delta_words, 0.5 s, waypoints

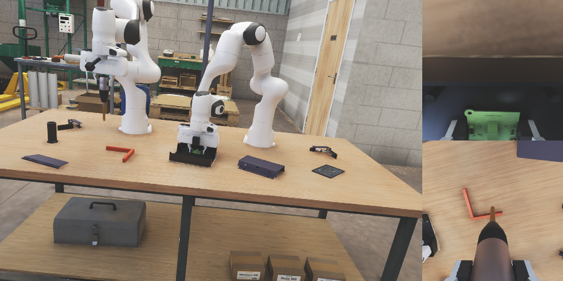R -420 198 1286, 0 100 0, -97 0 25, 37. L -16 503 1423, 0 100 0, 98 0 -19, 44. Camera 527, 3 30 95, 99 -10 0

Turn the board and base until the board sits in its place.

R up 1 close 10 L left 14 near 5 ccw 18 close 10
